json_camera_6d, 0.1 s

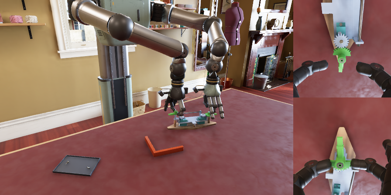R 150 81 963, 1 94 33, -35 -31 89, 30, tips 0 -27 130, 23 78 145, 0 21 129, -23 88 141. L 325 63 986, 2 92 38, -7 -38 92, 45, tips 0 32 129, 23 -102 129, 0 -30 131, -23 -102 129. Base. Camera 1256, -2 -94 -35
{"right": {"position": [0.150, 0.081, 0.963], "rotation": [-0.938, 0.127, -0.323, -0.347, -0.308, 0.886], "gripper": 0.030, "thumb": [0.000, -0.027, 0.130], "index": [0.023, 0.078, 0.145], "middle": [0.000, 0.021, 0.129], "ring": [-0.023, 0.088, 0.141]}, "left": {"position": [0.325, 0.063, 0.986], "rotation": [-0.997, 0.049, -0.058, -0.072, -0.377, 0.923], "gripper": 0.045, "thumb": [0.000, 0.032, 0.129], "index": [0.023, -0.102, 0.129], "middle": [0.000, -0.030, 0.131], "ring": [-0.023, -0.102, 0.129]}, "base": [0.000, 0.000, 0.000]}

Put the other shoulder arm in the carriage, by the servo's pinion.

{"right": {"position": [0.150, 0.082, 0.964], "rotation": [-0.938, 0.111, -0.329, -0.347, -0.296, 0.890], "gripper": 0.015, "thumb": [0.000, -0.018, 0.125], "index": [0.023, 0.078, 0.145], "middle": [0.000, 0.008, 0.122], "ring": [-0.023, 0.089, 0.140]}, "left": {"position": [0.325, 0.063, 0.986], "rotation": [-0.997, 0.051, -0.057, -0.072, -0.377, 0.923], "gripper": 0.045, "thumb": [0.000, 0.032, 0.129], "index": [0.023, -0.102, 0.129], "middle": [0.000, -0.031, 0.131], "ring": [-0.023, -0.102, 0.129]}, "base": [0.000, 0.000, 0.000]}
